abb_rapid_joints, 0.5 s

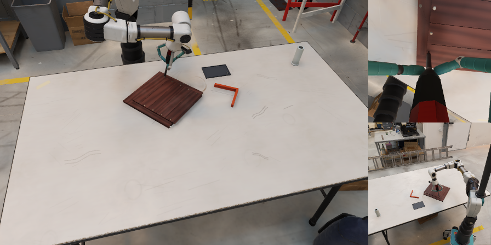R joints 99 69 -103 103 -78 94 -19, 402 -316 869, -30 6 -95, -60 -79 14, 18, tips 0 -15 166, 12 7 166, -14 7 167. Torso joints 296. Base. Camera 903 -1390 1783, -23 61 -76, 93 36 1
MoveAbsJ [99.1,69.2,-102.8,103.0,-78.3,93.9,-18.6], vmax, fine, tool0;
g_MoveTo 17.6;
Set_thumb [0.0,-15.3,166.5];
Set_index [12.5,6.7,166.3];
Set_middle [-14.4,7.1,166.5];
Set_torso [295.9];
Set_base [0.0,0.0,0.0];

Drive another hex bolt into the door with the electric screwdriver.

MoveAbsJ [99.7,70.4,-102.4,105.9,-80.2,93.0,-17.1], vmax, fine, tool0;
g_MoveTo 2.5;
Set_thumb [0.0,-3.3,160.3];
Set_index [-0.1,-0.8,158.3];
Set_middle [0.8,-2.8,155.6];
Set_base [0.0,-0.2,0.0];
